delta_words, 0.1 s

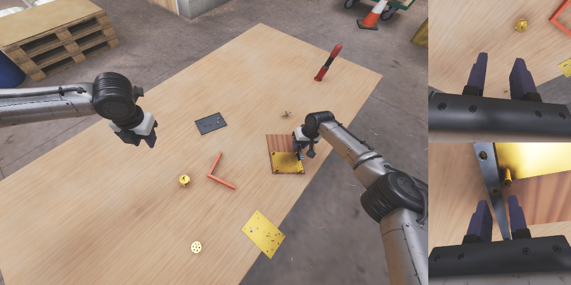R 394 675 383, 0 100 0, -100 0 1, 26. L -205 425 256, 0 100 0, 99 0 -14, 34. Base. Head 8 60. Camera 718, 0 87 50, 100 0 0

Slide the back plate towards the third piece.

R up 1 close 26 L right 0 B500500500
